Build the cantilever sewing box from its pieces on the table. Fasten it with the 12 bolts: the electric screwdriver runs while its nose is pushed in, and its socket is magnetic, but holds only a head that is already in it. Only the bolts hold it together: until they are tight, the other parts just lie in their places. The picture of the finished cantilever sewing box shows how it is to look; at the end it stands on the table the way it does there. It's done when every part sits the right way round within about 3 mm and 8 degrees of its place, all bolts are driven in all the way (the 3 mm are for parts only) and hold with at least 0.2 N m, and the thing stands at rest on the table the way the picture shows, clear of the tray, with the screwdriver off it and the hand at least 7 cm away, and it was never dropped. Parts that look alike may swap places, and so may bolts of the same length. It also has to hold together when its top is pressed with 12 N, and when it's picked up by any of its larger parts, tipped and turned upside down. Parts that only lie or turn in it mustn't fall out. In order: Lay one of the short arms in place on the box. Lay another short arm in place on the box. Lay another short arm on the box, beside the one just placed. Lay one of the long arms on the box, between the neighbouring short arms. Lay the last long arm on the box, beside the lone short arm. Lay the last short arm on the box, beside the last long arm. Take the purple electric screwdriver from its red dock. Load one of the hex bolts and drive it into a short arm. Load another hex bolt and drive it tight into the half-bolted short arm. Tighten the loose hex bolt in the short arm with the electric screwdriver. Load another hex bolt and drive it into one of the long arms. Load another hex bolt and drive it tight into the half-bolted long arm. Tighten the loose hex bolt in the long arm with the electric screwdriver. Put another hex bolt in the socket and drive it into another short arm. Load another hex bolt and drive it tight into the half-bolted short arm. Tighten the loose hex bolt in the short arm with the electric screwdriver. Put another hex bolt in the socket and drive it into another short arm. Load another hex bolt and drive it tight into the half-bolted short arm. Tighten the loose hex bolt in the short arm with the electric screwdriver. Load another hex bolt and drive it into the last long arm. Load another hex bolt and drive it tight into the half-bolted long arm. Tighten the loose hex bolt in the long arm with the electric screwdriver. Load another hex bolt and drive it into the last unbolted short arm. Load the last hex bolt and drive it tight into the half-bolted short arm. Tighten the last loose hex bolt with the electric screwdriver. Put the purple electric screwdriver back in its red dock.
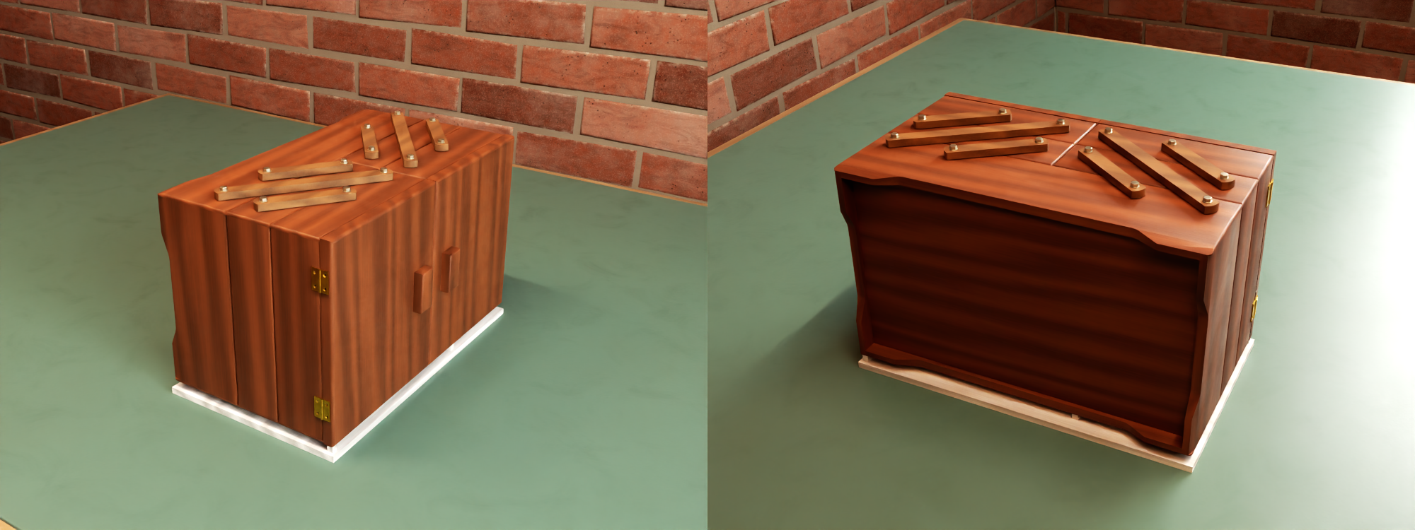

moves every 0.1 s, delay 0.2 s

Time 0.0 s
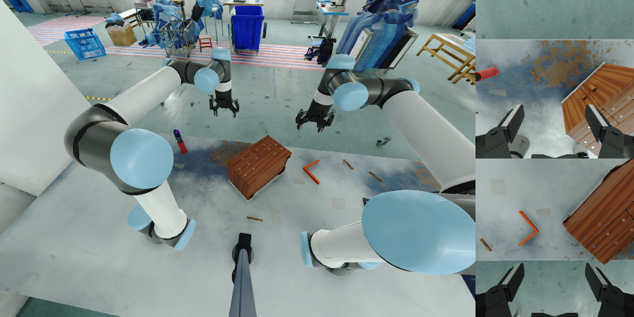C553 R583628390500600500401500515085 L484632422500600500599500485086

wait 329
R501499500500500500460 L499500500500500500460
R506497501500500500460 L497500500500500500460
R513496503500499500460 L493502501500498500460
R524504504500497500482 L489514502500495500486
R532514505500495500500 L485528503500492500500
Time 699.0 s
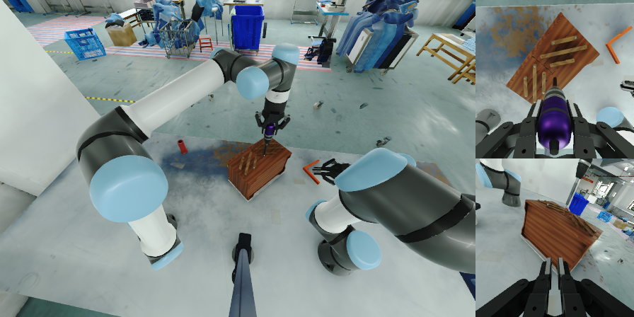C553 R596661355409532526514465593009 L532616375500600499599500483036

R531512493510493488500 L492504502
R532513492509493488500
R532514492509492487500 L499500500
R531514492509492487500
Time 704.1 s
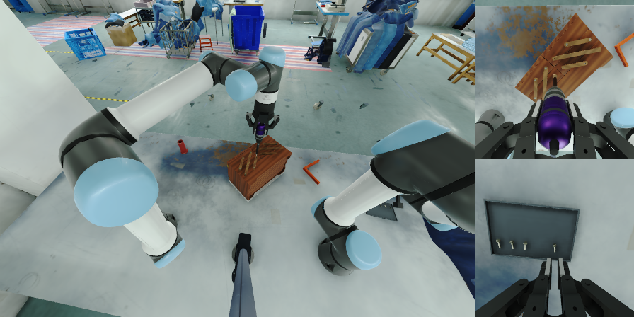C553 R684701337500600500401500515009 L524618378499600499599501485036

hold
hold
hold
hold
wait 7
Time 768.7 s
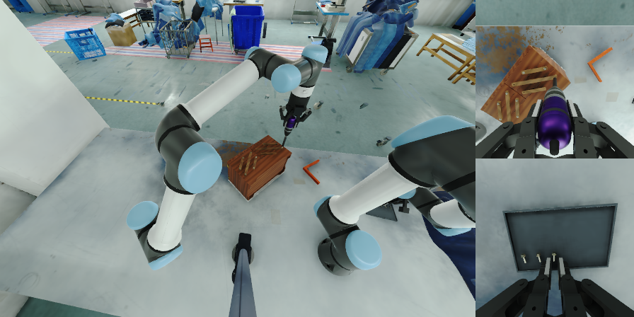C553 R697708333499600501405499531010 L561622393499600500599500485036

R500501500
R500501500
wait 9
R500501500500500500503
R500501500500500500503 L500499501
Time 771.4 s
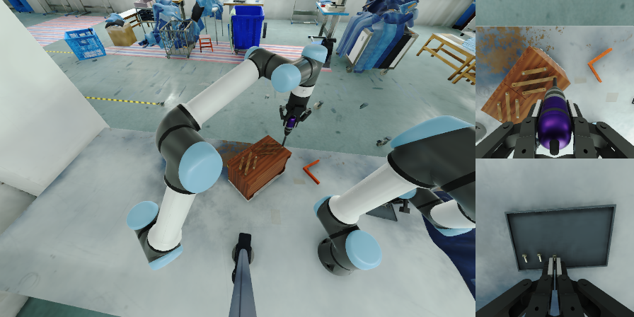C553 R697707333500600501405499531002 L561622394500600500599500485036

hold
R500500500
hold
hold
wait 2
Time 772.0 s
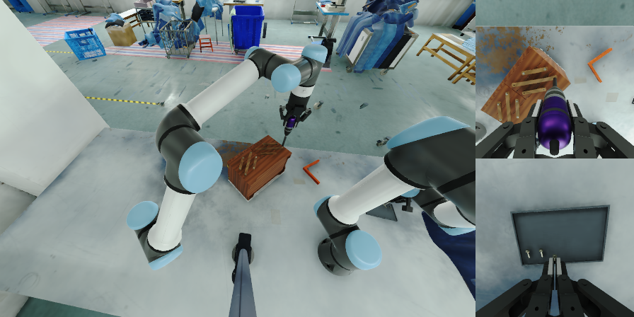C553 R697703333499600501405499531002 L561622394500600500599500485036

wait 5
L500500500
hold
L500501500
L499501500
L500501500
L500501500
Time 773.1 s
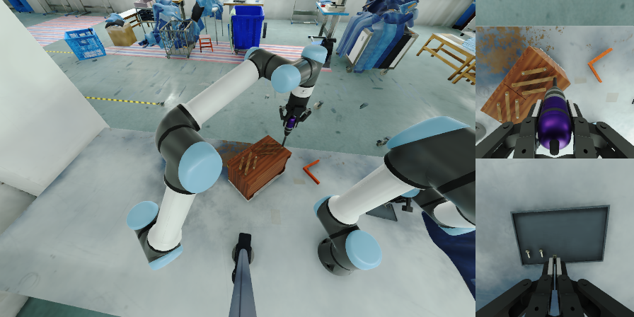C553 R697703333499600501405499531002 L561622394500600500599500485036

hold
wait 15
L500500500
hold
L500501500
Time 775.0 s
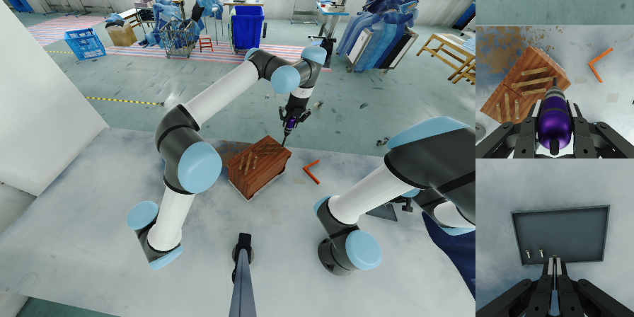C553 R697703333499600501405499531002 L561623394500600500599500485036

L500501500
L500501500
L500500500
hold
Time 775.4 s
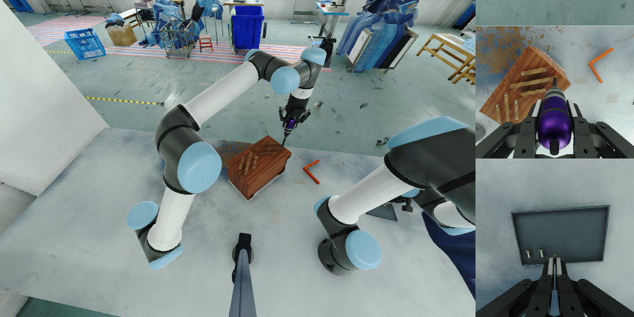C553 R697703333499600501405499531002 L561624394499600500599500485036

hold
hold
hold
hold
hold
hold
hold
hold
hold
hold
hold
hold
hold
hold
L500500500
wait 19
R499497500500500501500
R496492500502502505500 L500502500
R491487501504505509500 L500503500
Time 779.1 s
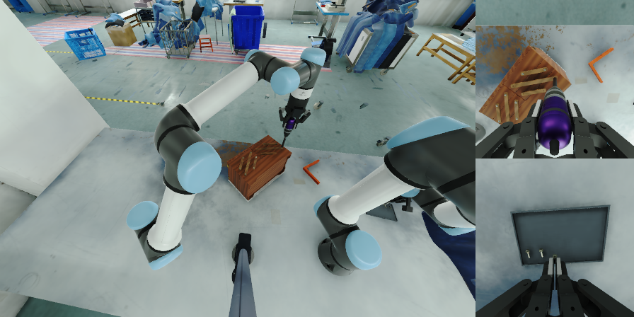C553 R697703333499600500405499531002 L561624394499600500599500485036

R483485504505507512500 L500505500
R476485506505507513500 L500505500
R470486506504508515500 L500505500
R466486507503508515500
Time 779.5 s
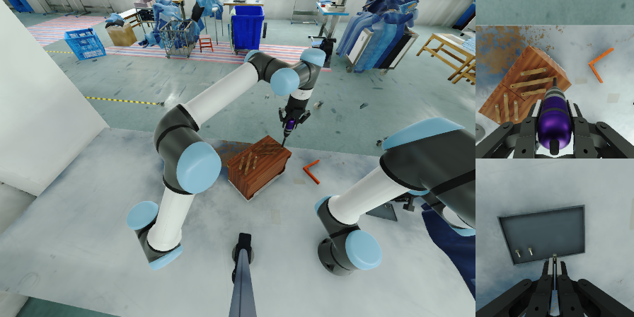C553 R692698334487599507409485538002 L560625394500600500599500485036

R465485508502508516500
R466486508502508516500
R465487506501509516500
R464487506500509516500
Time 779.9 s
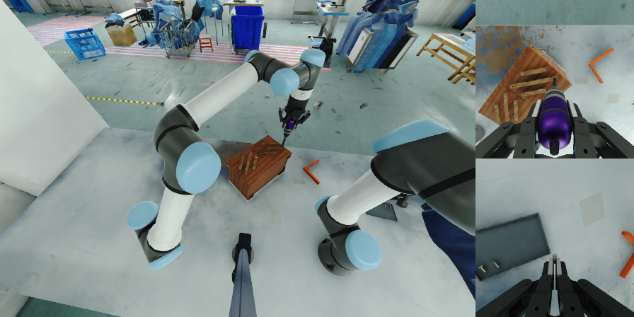C553 R678691337467594513419465547002 L560625394500600500599500485036

R464487509499508516500
R466487510498508515500 L500504500
R466487508497508515500
R467487506497508515500
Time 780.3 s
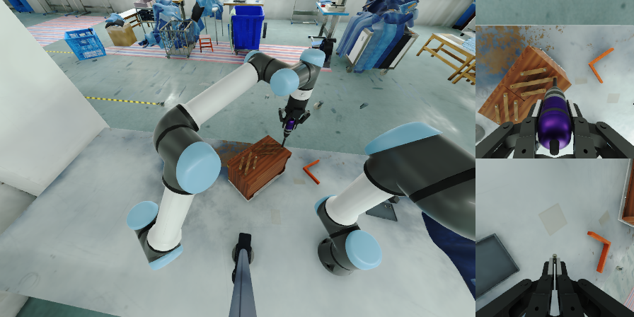C553 R662686341450585518435449557002 L560625394500600500599500485036

R466486506496508516500
R466486507495508515500
R464486507495508515500
R464487506495507515500 L500503500
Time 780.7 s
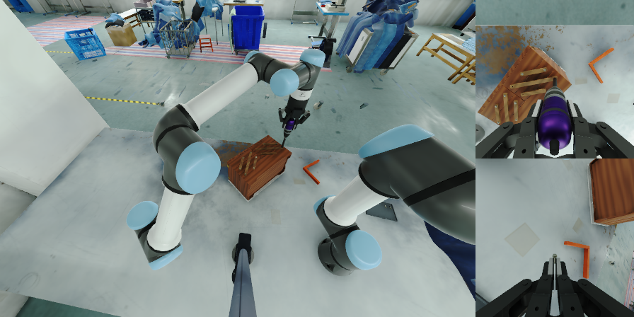C553 R648680344435573521455441567002 L560625394500600500599500485036

R464487506494507515500 L500500500
R464488506493507514500 L500499501
R464488507492507514500
R465488508492507514500 L500500500
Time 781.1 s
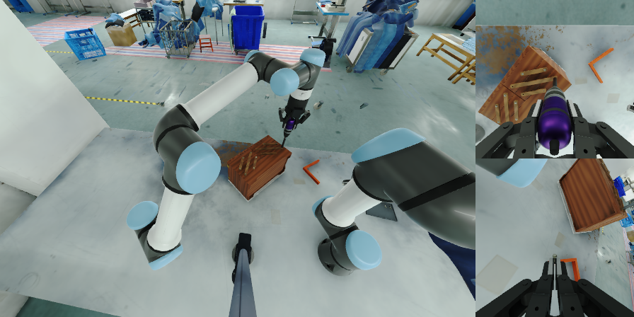C553 R632674347424561523475440576002 L560625394500600500599500485036

R465488508492507514500
R465487508491507513500
R464487509490507513500
R465487508491506513500
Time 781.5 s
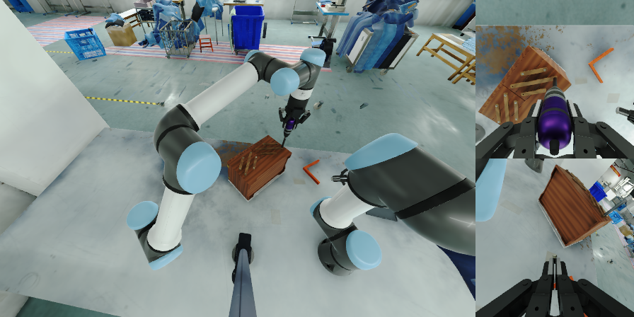C553 R617669350416548524495448585002 L560625394500600500599500485036

R465487507491506513500
R466487507490506512500
R465487508489506512500
R465487509489506512500
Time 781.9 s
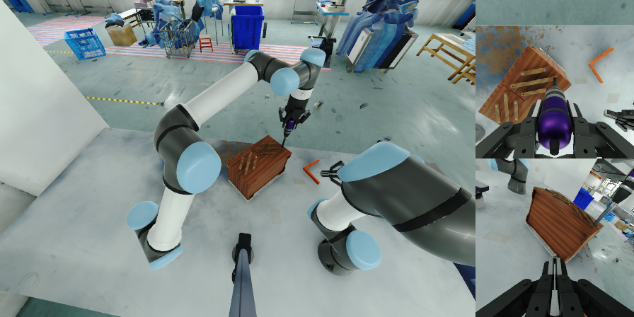C553 R602663353410536526511461592002 L560625394500600500599500485036

R465488509489506512500
R466490508489506512500
R468491507488506512500
R471493506489505511500
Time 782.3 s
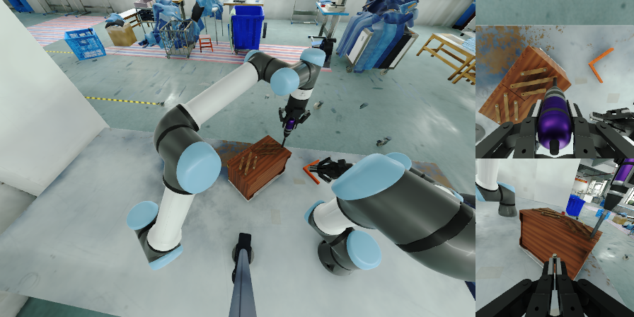C553 R586658357407525528523480595002 L560625394500600500599500485036

R473494506491504509500
R475496506494503506500
R477499505497502503500
R481501505
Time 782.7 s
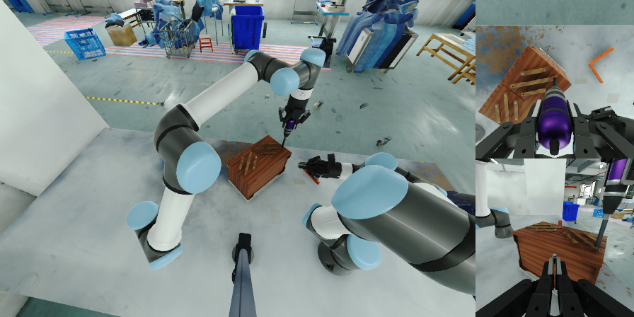C553 R574655360406516531531498595002 L560625394500600500599500485036

R488501504
R493501502
R496501501
hold
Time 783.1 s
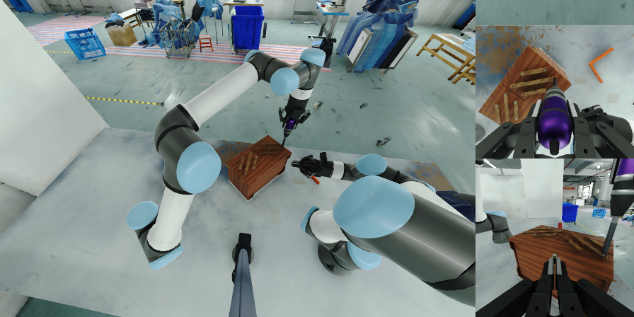C553 R567655362406515532532500595002 L560625394500600500599500485036

hold
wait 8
L500499500
L500495500
L500493500
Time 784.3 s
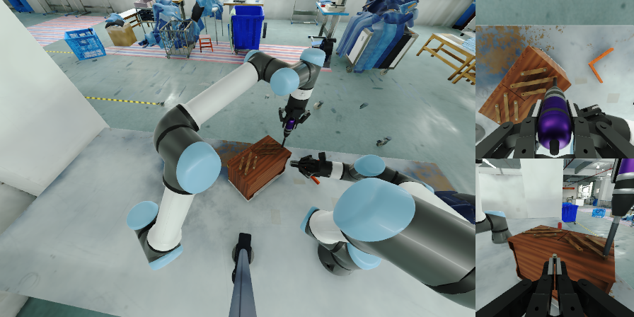C553 R567655362406515532532500595002 L560625394500600500599500485036

hold
hold
hold
hold
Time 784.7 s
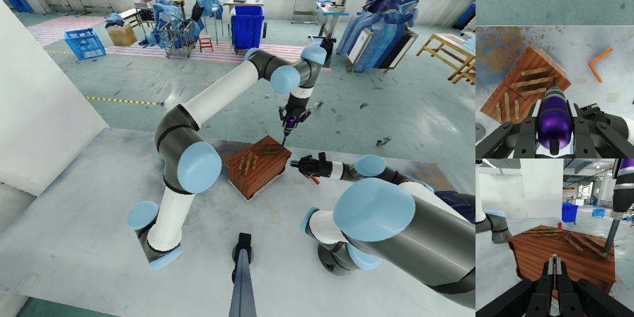C553 R567655362406515532532500595002 L560623394500600500599500485036

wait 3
L500496500
L500491500
L500486500
L500483500
L501483501
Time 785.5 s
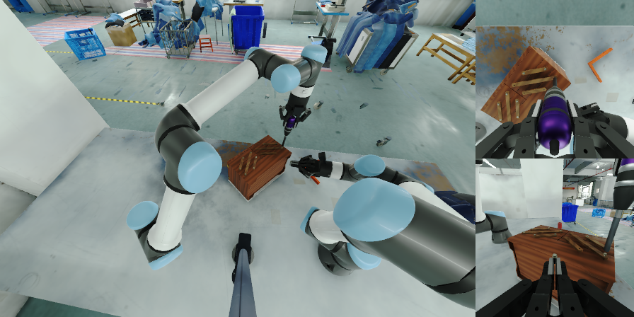C553 R567655362406515532532500595002 L560622394500600500599500485036

L501485503
L501490503
hold
hold
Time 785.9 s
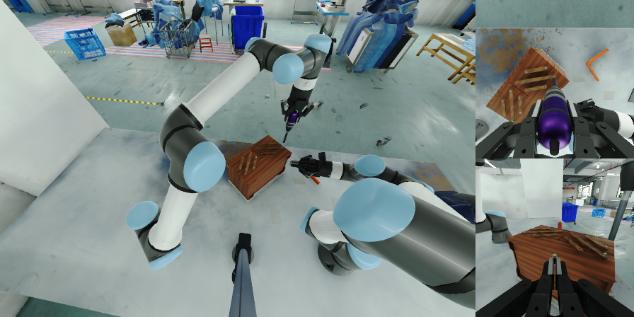C553 R567655362406515532532500595002 L561615394500600500599500485036

L500499500
hold
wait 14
L501498496
L501495489
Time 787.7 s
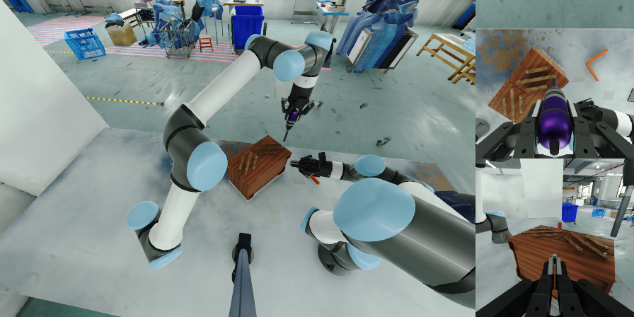C553 R567655362406515532532500595002 L561614395500600500599500485036

L502493478
L504495467
L505498462
L506500460
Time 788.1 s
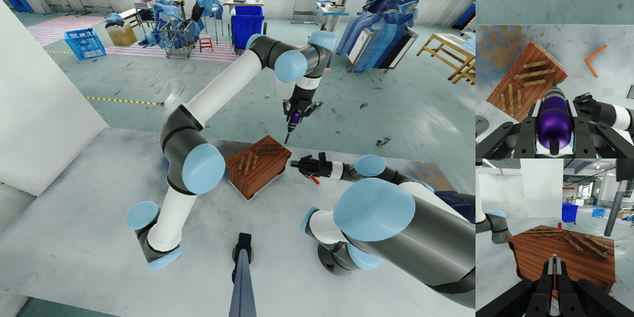C553 R567655362406515532532500595002 L561612390500600499599500485036

L505500464
L504499470
L502499478
L502499485
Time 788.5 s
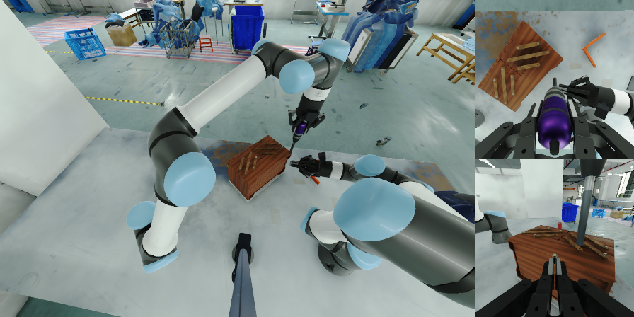C553 R567655362406515532532500595002 L564612372499600500599501485036

L501499491
hold
L500499500
hold
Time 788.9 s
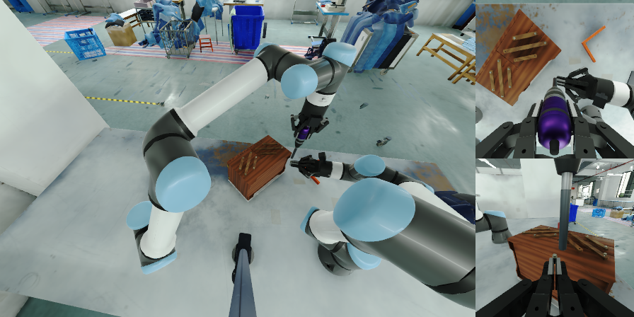C553 R567655362406515532532500595002 L565612366499600500599501485036

hold
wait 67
L500499499500499500500
L499499497500493500500
L498500495500488500500
